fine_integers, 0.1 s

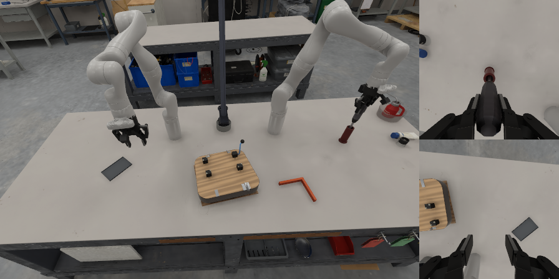R 441 -401 336, 0 0 -100, 9 -100 0, 56. L 182 721 242, 2 1 -100, 29 -96 -1, 30. Camera 1043 -77 929, -71 -2 -71, 2 100 -5
44109,-40051,33570,31381,1351,17,5564,18223,72146,24244,-30994,-4528,-259,3049

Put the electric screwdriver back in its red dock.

44120,-40034,33579,31378,1355,19,5563,18348,72015,21375,-30953,-4541,-275,1962
